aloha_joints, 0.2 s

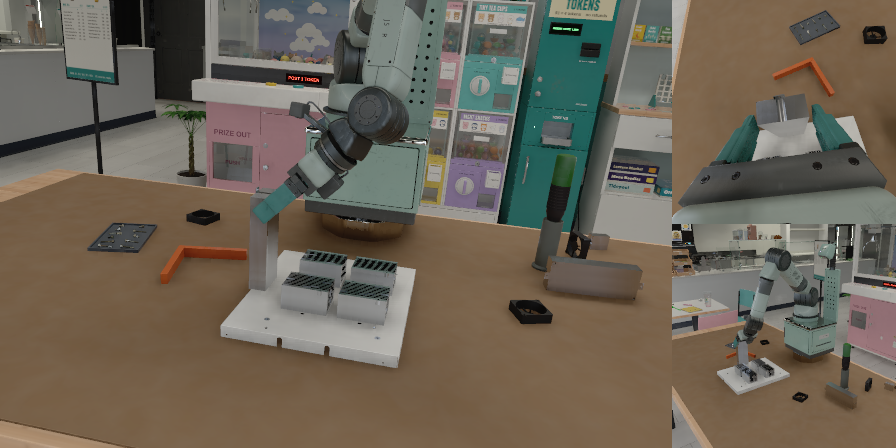R joints -22 45 -12 118 -54 45 -27, 403 -98 160, -1 -71 -70, -100 2 0, 75. Camera 1210 152 428, -93 -17 -33, -20 98 7
[-0.391, 0.787, -0.211, 2.062, -0.950, 0.783, -0.479, 0.80]

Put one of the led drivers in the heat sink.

[-0.396, 0.848, -0.217, 2.049, -0.968, 0.747, -0.435, 0.80]
